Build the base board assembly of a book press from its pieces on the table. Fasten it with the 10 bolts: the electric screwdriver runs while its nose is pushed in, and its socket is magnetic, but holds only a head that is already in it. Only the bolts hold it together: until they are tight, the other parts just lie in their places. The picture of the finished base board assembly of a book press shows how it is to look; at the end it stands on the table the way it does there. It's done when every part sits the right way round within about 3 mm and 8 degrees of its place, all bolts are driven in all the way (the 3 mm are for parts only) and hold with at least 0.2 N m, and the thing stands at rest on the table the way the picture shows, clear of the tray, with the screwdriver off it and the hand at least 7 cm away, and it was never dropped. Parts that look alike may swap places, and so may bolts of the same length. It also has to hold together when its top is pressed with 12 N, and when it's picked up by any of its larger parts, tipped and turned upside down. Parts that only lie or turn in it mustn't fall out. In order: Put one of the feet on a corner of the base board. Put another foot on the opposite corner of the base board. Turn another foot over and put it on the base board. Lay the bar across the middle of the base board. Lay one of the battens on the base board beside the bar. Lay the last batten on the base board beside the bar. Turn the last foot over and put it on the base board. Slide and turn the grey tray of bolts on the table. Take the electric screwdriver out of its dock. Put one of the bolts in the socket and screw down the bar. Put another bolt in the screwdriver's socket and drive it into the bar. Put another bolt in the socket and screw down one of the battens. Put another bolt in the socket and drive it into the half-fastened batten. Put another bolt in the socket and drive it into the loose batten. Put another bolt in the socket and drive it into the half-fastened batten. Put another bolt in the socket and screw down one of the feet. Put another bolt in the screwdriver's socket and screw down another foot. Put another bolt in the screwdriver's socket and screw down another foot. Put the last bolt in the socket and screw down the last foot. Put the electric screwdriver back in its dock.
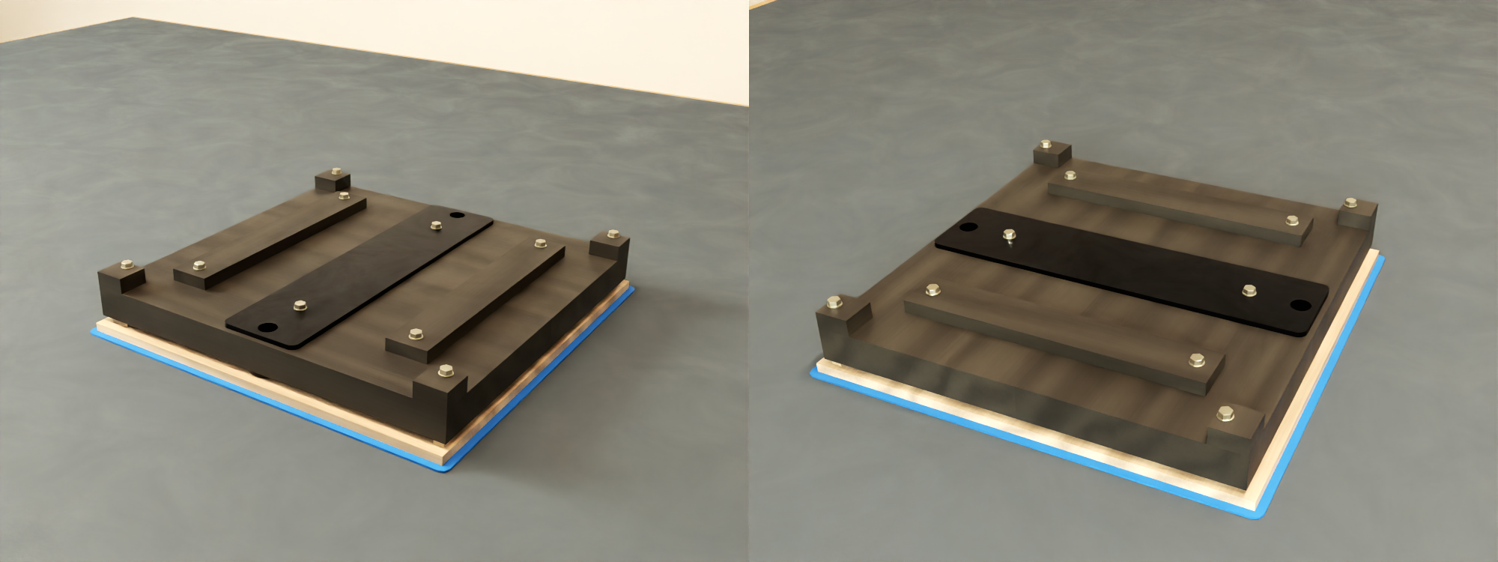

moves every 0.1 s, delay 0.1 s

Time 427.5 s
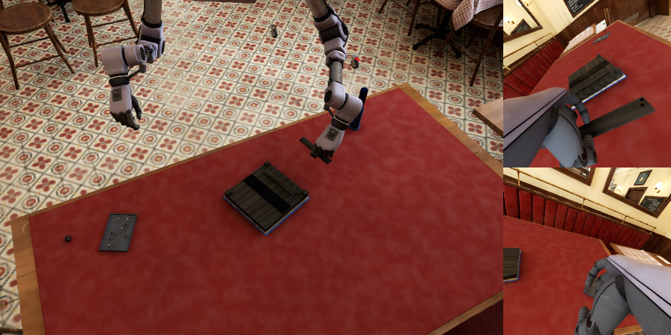C550 R403735491529596493496494400021t515521609i523571610m505543574r489540566l473537560e397723592 L563784500494600502564503576009t515471609i522439610m505455563r488457556l472460551e577711593

R515503489495497483500 L459484482504498517500
R515503489495497483500 L459486482505498517500
R516504488495498482500 L459485481505498517500
R516504488495498482500 L457484481504498518500
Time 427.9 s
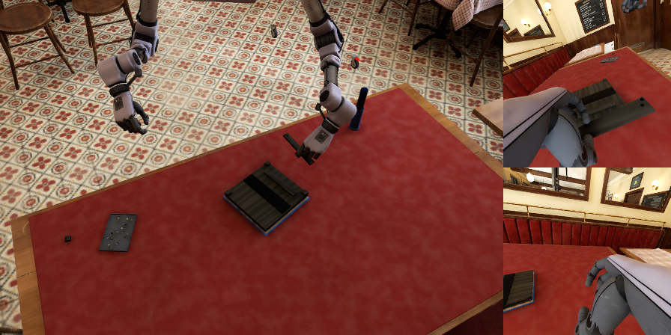C550 R411736486552584489498488401021t515521609i523571610m505543574r489540566l473537560e392722594 L544776493470595508560513579009t515471609i522439610m505455563r488457556l472460551e571715585

R516505489495498482500 L458485483504498518500
R516505489495498482500 L459485483504498517500
R516505489495498482500 L459485482505498517500
R516505488495498483500 L460486483505498516500
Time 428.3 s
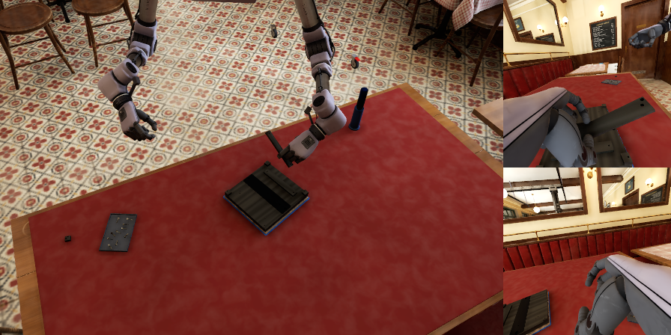C550 R418738481573566485497482402021t515521609i523571610m505543574r489540566l473537560e391722592 L524769485446583512553523582009t515471609i522439610m505455563r488457556l472460551e561719577

R516505489495498483500 L460486483504498516500
R516505489495498483500 L458486482504498517500
R516505488495498483500 L458486482504498518500
R517505488495498482500 L458486482505497517500
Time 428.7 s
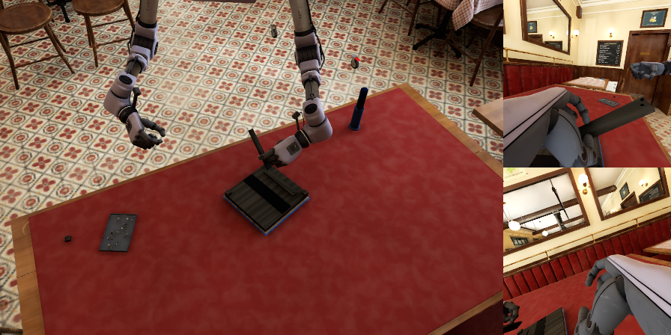C550 R426739476588545484495476403021t515521609i523571610m505543574r489540566l473537560e393722588 L506762478427566516544529585009t515471609i522439610m505455563r488457556l472460551e551721568

R517506488495498482500 L458486482505497517500
R516506489496498483500 L458487482504498517500t504479489
R517505489496497484500 L456487481504498517500
R516504489496497485500 L458486482504497516500
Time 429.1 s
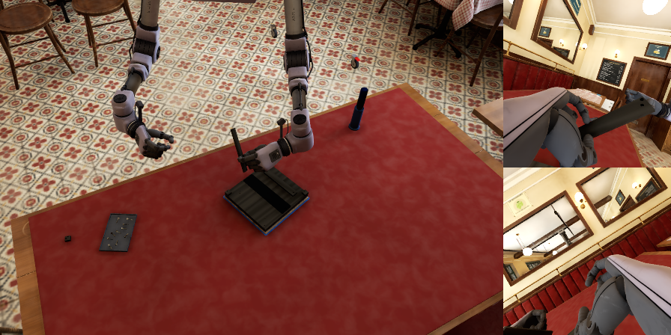C550 R434741471597519485490471405021t515521609i523571610m505543574r489540566l473537560e397722579 L487755470411543517533533588009t515471609i522439610m505455563r488457556l472460551e539721560

R514504490496498486500 L459486484504497516500
R512504492497499488500 L462488485504498515500
R509503494498499491500 L469491488503499512500
R507502496498499494500 L478493492502499508500
